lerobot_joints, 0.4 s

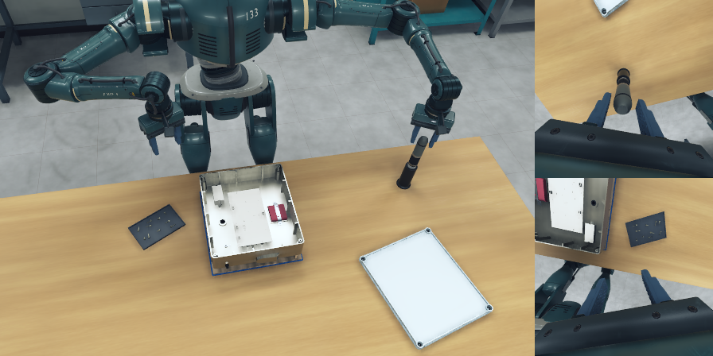R joints 73 61 -71 134 87 -99 46, 325 -215 1023, 0 0 -100, 43 -90 0, 60. L joints 52 84 -57 86 86 -86 -28, 395 546 977, 0 1 -100, -50 -86 0, 44. Torso joints 457. Base. Camera 1214 -155 1978, -60 16 -79, 21 98 4
{"right_j1.pos": 72.8, "right_j2.pos": 60.7, "right_j3.pos": -71.0, "right_j4.pos": 133.8, "right_j5.pos": 86.8, "right_j6.pos": -98.6, "right_j7.pos": 46.3, "right_grip.pos": 55, "left_j1.pos": 52.4, "left_j2.pos": 83.7, "left_j3.pos": -56.9, "left_j4.pos": 86.5, "left_j5.pos": 86.4, "left_j6.pos": -85.7, "left_j7.pos": -28.4, "left_grip.pos": 40, "t1.pos": 456.7, "forward.pos": 0.0, "left.pos": 0.0, "turn_left.pos": 0.0}

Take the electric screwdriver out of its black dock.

{"right_j1.pos": 72.7, "right_j2.pos": 60.7, "right_j3.pos": -71.0, "right_j4.pos": 133.8, "right_j5.pos": 86.8, "right_j6.pos": -98.6, "right_j7.pos": 46.3, "right_grip.pos": 55, "left_j1.pos": 48.4, "left_j2.pos": 82.1, "left_j3.pos": -58.9, "left_j4.pos": 84.8, "left_j5.pos": 85.6, "left_j6.pos": -79.6, "left_j7.pos": -28.6, "left_grip.pos": 40, "t1.pos": 456.7, "forward.pos": 0.0, "left.pos": -0.1, "turn_left.pos": 0.0}
